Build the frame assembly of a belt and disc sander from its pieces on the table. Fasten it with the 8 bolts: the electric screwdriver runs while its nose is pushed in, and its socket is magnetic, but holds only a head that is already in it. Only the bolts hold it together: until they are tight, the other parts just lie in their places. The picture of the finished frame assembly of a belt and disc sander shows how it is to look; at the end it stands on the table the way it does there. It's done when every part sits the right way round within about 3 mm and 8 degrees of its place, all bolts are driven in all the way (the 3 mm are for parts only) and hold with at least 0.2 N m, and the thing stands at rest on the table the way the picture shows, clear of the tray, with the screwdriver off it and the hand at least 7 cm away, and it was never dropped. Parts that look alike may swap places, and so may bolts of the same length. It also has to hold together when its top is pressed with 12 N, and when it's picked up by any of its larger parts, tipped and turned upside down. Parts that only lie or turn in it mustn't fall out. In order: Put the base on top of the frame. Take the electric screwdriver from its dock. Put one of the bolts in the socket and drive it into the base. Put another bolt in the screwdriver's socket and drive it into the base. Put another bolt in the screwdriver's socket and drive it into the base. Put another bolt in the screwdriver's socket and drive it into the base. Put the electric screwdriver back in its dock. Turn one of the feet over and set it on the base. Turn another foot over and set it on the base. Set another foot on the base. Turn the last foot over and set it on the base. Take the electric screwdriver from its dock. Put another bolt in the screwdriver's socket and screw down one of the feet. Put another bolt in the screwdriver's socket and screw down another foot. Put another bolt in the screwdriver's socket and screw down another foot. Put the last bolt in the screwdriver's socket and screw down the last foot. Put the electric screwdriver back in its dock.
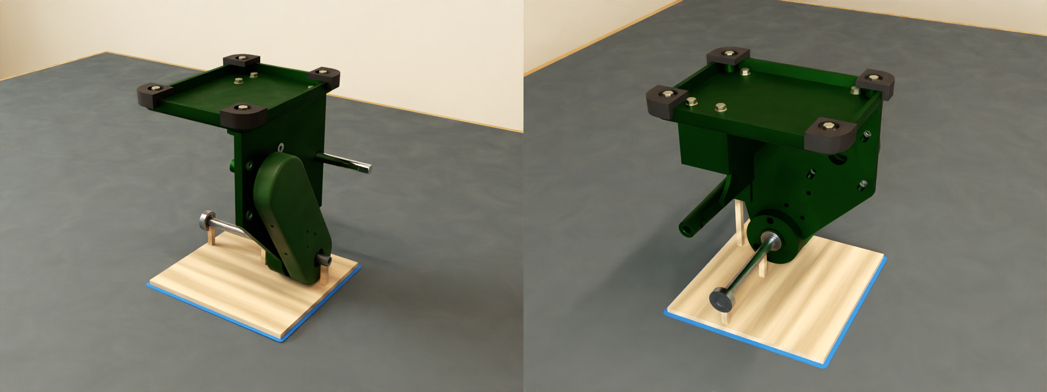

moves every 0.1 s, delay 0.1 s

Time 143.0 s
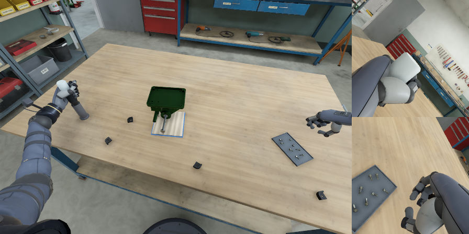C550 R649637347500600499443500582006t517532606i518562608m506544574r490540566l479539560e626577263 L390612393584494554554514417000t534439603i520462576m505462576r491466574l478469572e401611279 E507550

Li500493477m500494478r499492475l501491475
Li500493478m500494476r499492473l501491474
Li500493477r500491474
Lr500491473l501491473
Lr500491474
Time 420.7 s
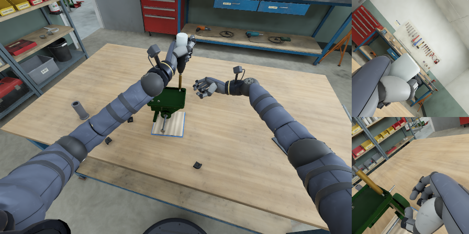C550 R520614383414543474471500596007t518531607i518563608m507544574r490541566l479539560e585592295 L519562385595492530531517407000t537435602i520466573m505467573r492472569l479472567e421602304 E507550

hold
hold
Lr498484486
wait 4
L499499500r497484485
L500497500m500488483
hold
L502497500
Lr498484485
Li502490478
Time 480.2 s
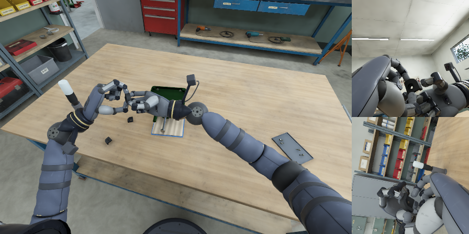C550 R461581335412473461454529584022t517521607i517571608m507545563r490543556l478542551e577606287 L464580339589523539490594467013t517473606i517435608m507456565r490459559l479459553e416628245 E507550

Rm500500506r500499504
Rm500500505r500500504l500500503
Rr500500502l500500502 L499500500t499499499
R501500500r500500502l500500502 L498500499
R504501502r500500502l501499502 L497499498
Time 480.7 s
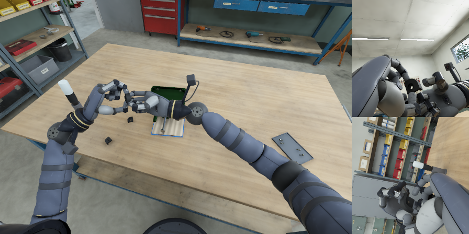C550 R461581335412473461454529584024t516519607i517574608m507543574r490541564l478540558e577606287 L464580339589523539490594467013t517473606i517435608m507456565r490459559l479459553e416628245 E507550

R508503504r500500502 L496498498
R516505507r500499501 L496498499500499501500
R524505509r500499501 L498497501498498502500
R532500507 L505496508494497505500
R538494504 L512496514491495508500
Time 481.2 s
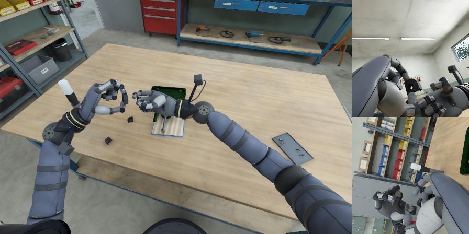C550 R469582338412473461454529584024t516519607i517574608m507543574r490540566l479539559e582608283 L462579339588526540489593464013t517473606i517435608m507456565r490459559l479459553e411626246 E507550

R543490501e528495489 L517496518490493510500
R545489498 L520496521489492511500
R546492495 L522497521488492512500
R546496493 L523499520488492512500e495488539
R546502491 L523500521489491511500
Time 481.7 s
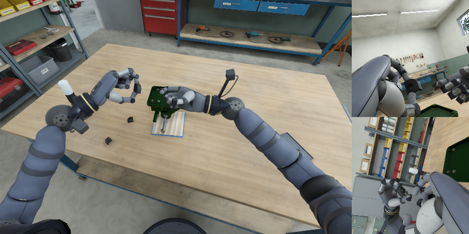C550 R491578338412474462455529584024t516519607i517574608m507543574r490540566l479539559e595606276 L471578349576549542478581446013t517473606i517435608m507456565r490459559l479459553e395615258 E507550

R545509490 L523501521488490511500
R538513492e517502476 L523503521488491512500
R529513495 L523504521488491512500
R516508498 L522507521488491512500
L522509520488492512500
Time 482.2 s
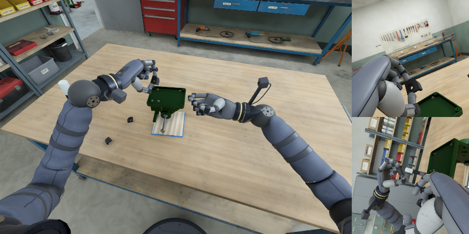C550 R513583334412473462455529584024t516519607i517574608m507543574r490540566l479539559e606607263 L483580361556573539473561426013t517473606i517435608m507456565r490459559l479459553e409615281 E507550

L522510520488492512500
L521511519488492512500
L521513518488492512500
L521515518488492512500
L521516518489492512500
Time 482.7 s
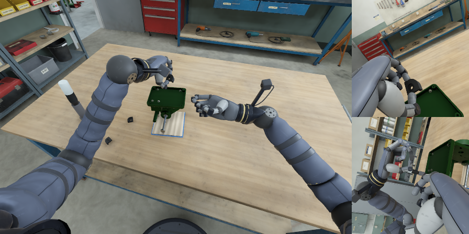C550 R514583333412473461454529584024t516519607i517574608m507543574r490540566l479539559e606607262 L495588372530592525476533409013t517473606i517435608m507456565r490459559l479459553e429605303 E507550

L520517517488492512500
L519518516488492512500e524475523
L518520515489492511500e516470522
L514521513491493510500e513474517
L510521510493495507500
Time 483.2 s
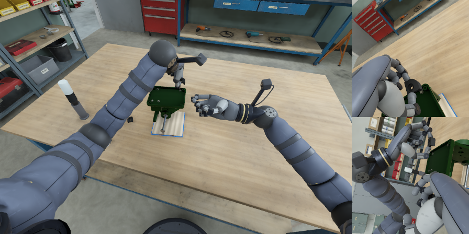C550 R514583333412473461454529584024t516519607i517574608m507543574r490540566l479539559e606607263 L504598380508599508485509402013t517473606i517435608m507456565r490459559l479459553e440595313 E507550

L506518505496497504500
L502513501
R500500499 L500507500
L499502500
hold
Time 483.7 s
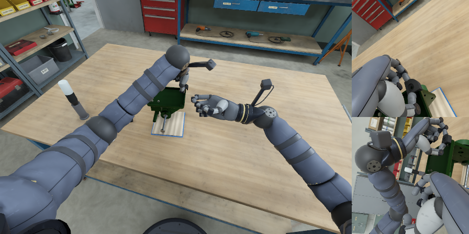C550 R514583333412473461454529584024t516519607i517574608m507543574r490540566l479539559e606607262 L507606382500600501489501401013t517473606i517435608m507456565r490459559l479459553e444592315 E507550

hold
hold
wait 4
Lt500499500
hold
hold
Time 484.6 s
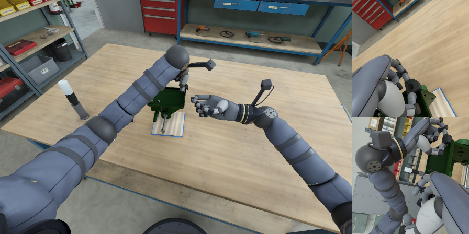C550 R514583333412473461454529584024t516519607i517574608m507543574r490540566l479539559e606607262 L507606382500600501489501401013t517473606i517435608m507456565r490459559l479459553e444592315 E507550

hold
Lt500498499
Li501504498
hold
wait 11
L500503500499500499500
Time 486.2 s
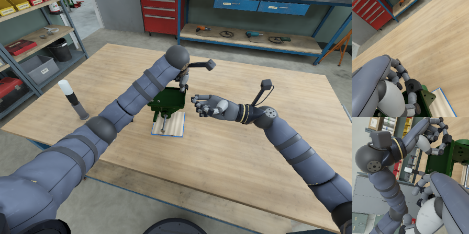C550 R514583333412473461454529584024t516519607i517574608m507543574r490540566l479539559e606607262 L507606382500600501489501401013t517473607i518435608m507456565r490459559l479459553e444592315 E507550

L500506501
L499507501499499499500
L499506500
L498504498
L497502498
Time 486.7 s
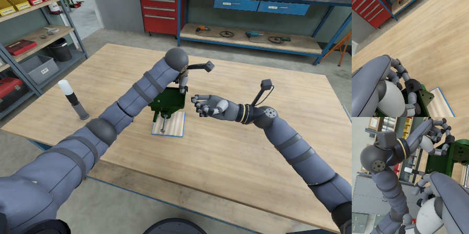C550 R514583333412473461454529584024t516519607i517574608m507543574r490540566l479539559e606607262 L506609382502600500490500400013t517473607i518435608m507456565r490459559l479459553e443594314 E507550

L498501498
L499500499
hold
hold
hold
hold
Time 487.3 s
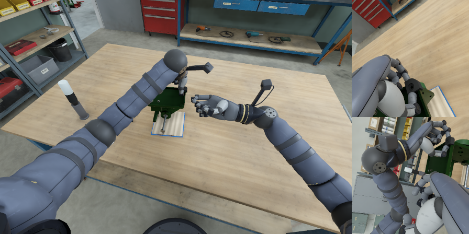C550 R514583333412473461454529584024t516519607i517574608m507543574r490540566l479539559e606607262 L506610382502600500490500400012t517473607i518435608m507456565r490459559l479459553e443594314 E507550

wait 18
Li500504499
hold
hold
hold
Lt500498498
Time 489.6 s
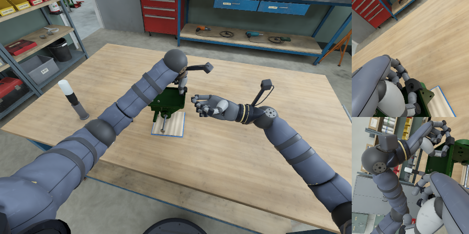C550 R514583333412473461454529584024t516519607i517574608m507543574r490540566l479539559e606607262 L506610382502600500490500400012t517473607i517435608m507456565r490459559l479459553e443594314 E507550

hold
hold
Lt499499499
hold
hold
hold
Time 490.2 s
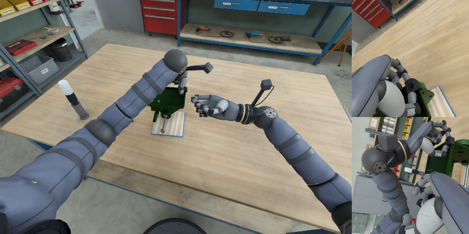C550 R514583333412473461454529584024t516519607i517574608m507543574r490540566l479539559e606607262 L506610382502600500490500400012t517472606i517434608m507456565r490459559l479459553e443594314 E507550

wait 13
Li501505498
hold
hold
hold
hold
hold
hold
hold
hold
Lt499499500
hold
hold
hold
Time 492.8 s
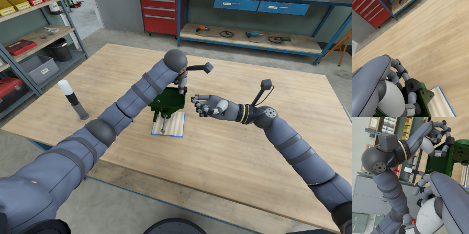C550 R514583333412473461454529584024t516519607i517574608m507543574r490540566l479539559e606607262 L506610382502600500490500400012t517473607i518435608m507456565r490459559l479459553e443594314 E507550

hold
hold
hold
hold
hold
hold
hold
hold
hold
Lt499499499
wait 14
Li501504498
Li500502499
Lt500501500i500499500
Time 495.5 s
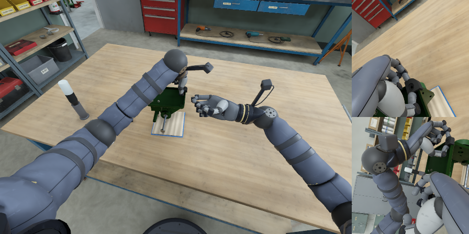C550 R514583333412473461454529584024t516519607i517574608m507543574r490540566l479539559e606607262 L506610382502600500490500400012t517473606i518435608m507456565r490459559l479459553e443594314 E507550

Lt500502500i500498500
Lt500504501i500497500
Lt499505501i499496500
Lt499504500i499495500m500500503r500500502l500500502
Lt500502499m500500506r500500503l500501504
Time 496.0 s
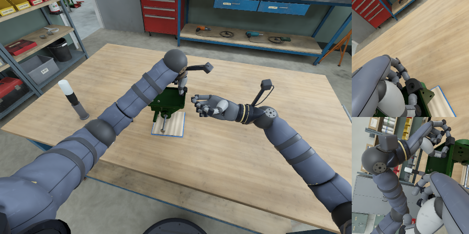C550 R514583333412473461454529584024t516519607i517574608m507543574r490540566l479539559e606607262 L506610382502600500490500400019t516477607i517430608m507456565r490459559l479459553e443594314 E507550

Lm500500506r500500504
Lm500500505r500499503l500500503
Lm500500503r500500502l500500502
L500496499m499500503r500500502
L500491499t500501500
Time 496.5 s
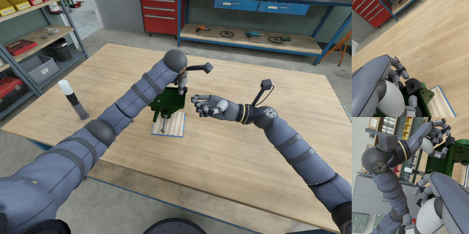C550 R514583333412473461454529584024t516519607i517574608m507543574r490540566l479539559e606607262 L506610382502600500490500400022t517478606i517427608m507456573r490458563l478460558e443594314 E507550

L496484500501500499500l501501501e495492505
L490478500501499499500r500501501e486485508
L477476499500497498500e477485507
L465476498500496497500r500501501l500500501
R499500500 L457482498501495497500
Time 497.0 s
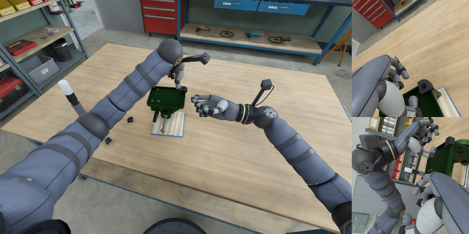C550 R514583333412473461454529584024t516519607i517574608m507543574r490540566l479539559e606607262 L501600381504600501492501400023t517479606i517427608m506456574r490459565l479461559e437589316 E507550

L454490498501495497500
L453499497501495496500
L452507497501495496500
L454515498501495497500
L457522498501495497500
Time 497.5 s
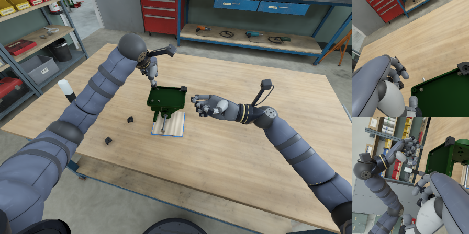C550 R514583333412473461454529584024t516519607i517574608m507543574r490540566l479539559e606607262 L476597380510599504502504400023t517479606i517427608m506456574r490460566l478461560e418592310 E507550

L460528498501495497500
L463531499501495497500
L467535499501495497500
L471538498501495496500
L475540498502495496500
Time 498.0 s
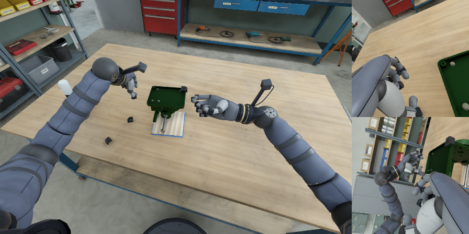C550 R514583333412473461454529584024t516519607i517574608m507543574r490540566l479539559e606607262 L455612380516598507512505401023t517479606i517427608m506456574r490460566l478461560e403600295 E507550

L477543499502495497500
L481545499501495497500
L485546499501495497500
L489544499502495497500
L492541499501496497500
